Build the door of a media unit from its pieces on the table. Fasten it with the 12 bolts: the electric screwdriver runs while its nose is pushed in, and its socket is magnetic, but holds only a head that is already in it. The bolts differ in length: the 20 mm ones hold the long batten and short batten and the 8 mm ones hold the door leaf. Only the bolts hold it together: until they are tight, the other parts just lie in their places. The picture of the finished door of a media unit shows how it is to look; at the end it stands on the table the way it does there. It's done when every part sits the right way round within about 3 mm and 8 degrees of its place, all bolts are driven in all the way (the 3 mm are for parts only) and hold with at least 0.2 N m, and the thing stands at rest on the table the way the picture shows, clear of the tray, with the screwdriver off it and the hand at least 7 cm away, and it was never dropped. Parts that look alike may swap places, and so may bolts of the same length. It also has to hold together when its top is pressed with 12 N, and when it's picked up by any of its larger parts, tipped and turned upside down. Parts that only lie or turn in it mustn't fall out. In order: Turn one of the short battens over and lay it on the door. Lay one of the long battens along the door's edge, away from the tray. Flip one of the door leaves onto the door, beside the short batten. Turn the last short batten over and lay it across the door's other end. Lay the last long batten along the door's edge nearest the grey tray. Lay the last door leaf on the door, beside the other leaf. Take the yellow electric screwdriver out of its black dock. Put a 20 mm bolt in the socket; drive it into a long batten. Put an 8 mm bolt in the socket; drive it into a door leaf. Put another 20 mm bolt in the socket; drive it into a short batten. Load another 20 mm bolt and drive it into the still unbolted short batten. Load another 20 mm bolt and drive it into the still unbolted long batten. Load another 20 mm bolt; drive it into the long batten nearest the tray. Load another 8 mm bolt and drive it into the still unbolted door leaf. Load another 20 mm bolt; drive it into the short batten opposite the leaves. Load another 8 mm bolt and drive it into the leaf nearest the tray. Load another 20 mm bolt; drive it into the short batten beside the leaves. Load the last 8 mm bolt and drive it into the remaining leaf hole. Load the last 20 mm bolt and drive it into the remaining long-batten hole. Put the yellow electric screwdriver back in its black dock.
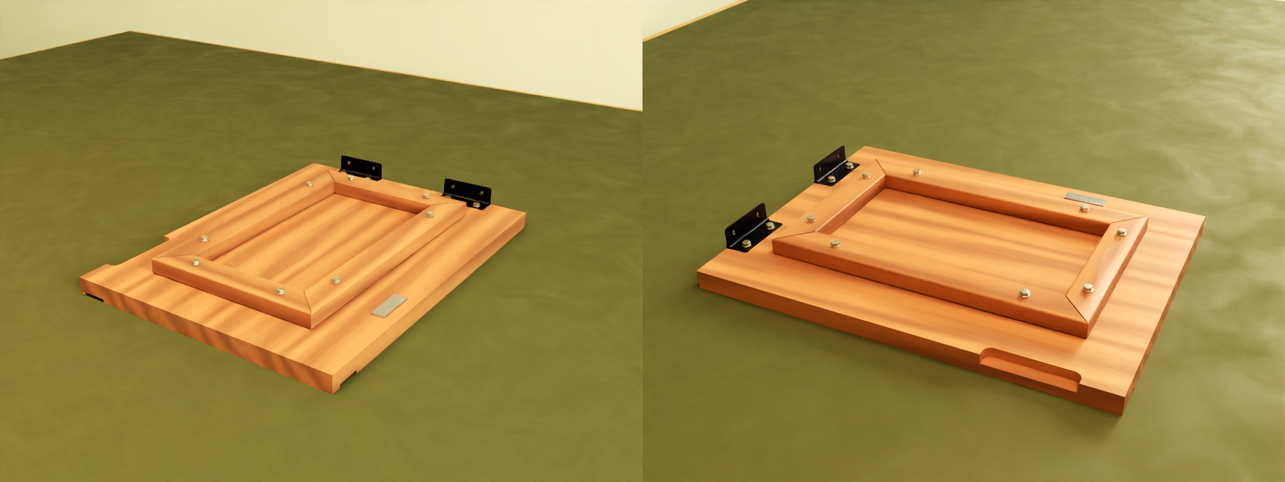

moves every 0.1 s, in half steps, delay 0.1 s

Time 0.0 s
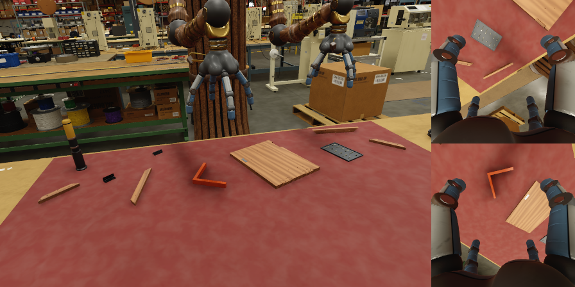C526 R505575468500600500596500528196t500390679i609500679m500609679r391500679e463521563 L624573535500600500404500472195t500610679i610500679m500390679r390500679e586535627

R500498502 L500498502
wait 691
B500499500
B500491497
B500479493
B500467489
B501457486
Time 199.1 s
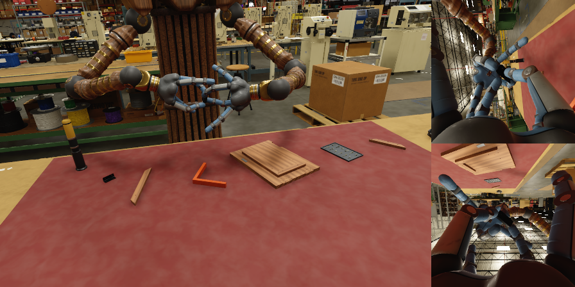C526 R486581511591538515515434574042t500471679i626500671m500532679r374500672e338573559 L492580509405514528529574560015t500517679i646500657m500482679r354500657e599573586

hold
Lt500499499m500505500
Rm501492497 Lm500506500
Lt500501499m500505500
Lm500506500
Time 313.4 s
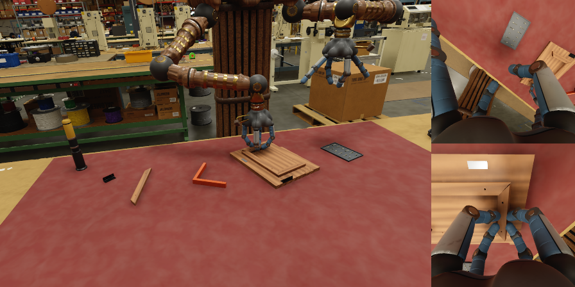C526 R545642519503600501525499597023t500479675i521501676m500521676r476498676e443555544 L629577534500600500517500402040t500530679i646500658m500470679r354500657e709513600

Rt500497500i503499500m500503500r496500500
Rt500492502i509499501m500509501r492501501
Rt500486504i514499502m500511502r489502502
Rt500483506m500510502r488503503
R498502502t500491504i507499502m500507502r494502502
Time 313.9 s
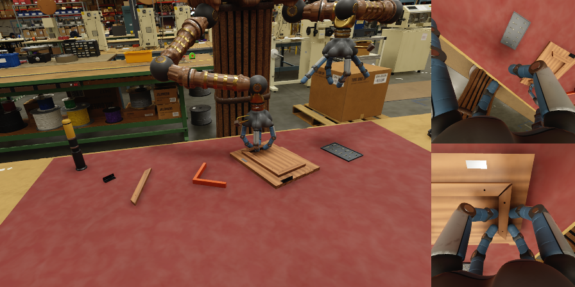C526 R545643519503600501525498597042t500468677i531501677m501530677r467499677e443555544 L629577534500600500517500402040t500530679i646500658m500470679r354500657e709513601

Rt500496502r499500501
Rm499501500r501500500
R498500500t500502499i496500499m499495498r506500498
R498498500t500503499i494500498m500494497r507500497
R498496500i496500498m500495498r505500498
Rt500498502i504500502m500505502r497500502
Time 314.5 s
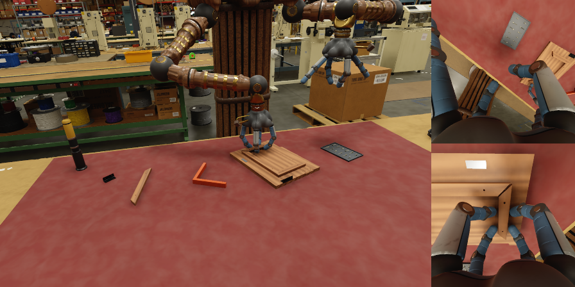C526 R545643519503600502525498597043t500467677i531500677m500530677r468500677e443555544 L629577534500600500517500402040t500530679i646500658m500470679r354500657e709513601

Ri505500502
Rt500497501r496500502
hold
hold
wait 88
R496498500498502502500
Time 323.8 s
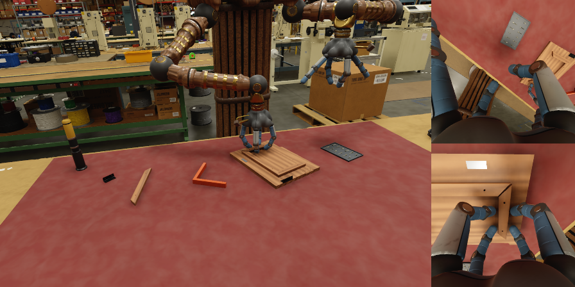C526 R545643519503600502525498597052t500464679i535500679m500536679r464500679e443555544 L629577534500600500517500402040t500530679i646500658m500470679r354500657e709513601

R494498499498504502500
R494498499498504502500
R492498499498506502500
R494498499498504502500
R496500498498502502500
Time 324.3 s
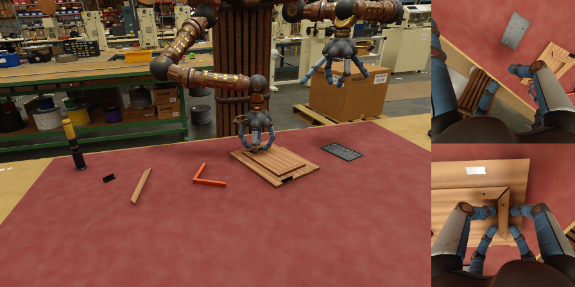C526 R543642518501600500529500596052t500464679i535500679m500536679r464500679e443554544 L629577534500600500517500402040t500530679i646500658m500470679r354500657e709513601

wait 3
R498498502
hold
Rt500501500i499500500m500499500r501500500
Rt500506500i494500500m500493500r507500500
Rt500512500i489500500m500488500r512500500
Rt500512500i488500500m500488500r513500500
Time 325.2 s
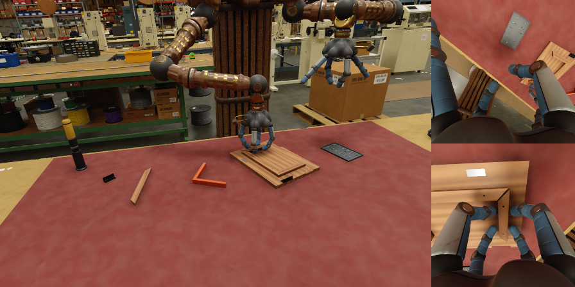C526 R543643518500600500529500596049t500466679i534500679m500534679r466500679e443554544 L629577534500600500517500402040t500530679i646500658m500470679r354500657e709513601

Rt500512500i488500500m500487500r513500500
Rt500501499i497499498m499496498r503501498
Rt500503496i493498495m498492494r506502495
Rt500505495i490497493m498489492r509503493
Rt500506496i490497494m498490494
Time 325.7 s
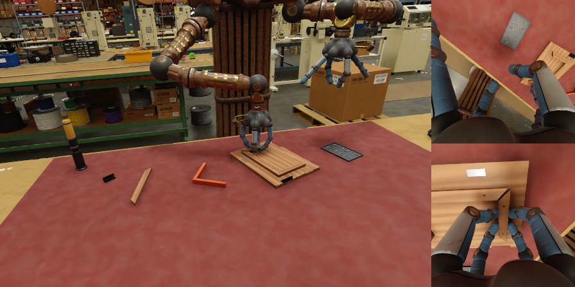C526 R543643518500600500529500596033t500474679i527502679m501526680r474499679e443554544 L629577534500600500517500402040t500530679i646500658m500470679r354500657e709513601

R500496502i492496496m497492496r508504496
R500494502r507504496
R498492502i493495496m496493496
R498490502
Ri493494497m495493497r507505497
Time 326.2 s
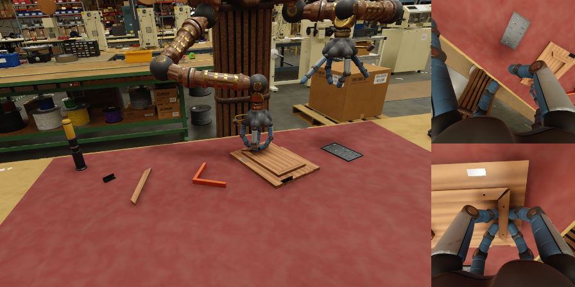C526 R543642518500600500529500596031t500474678i526502678m502525678r475498678e443554543 L629577534500600500517500402040t500530679i646500658m500470679r354500657e709513601

hold
hold
Ri492493496
hold
Rm494492496
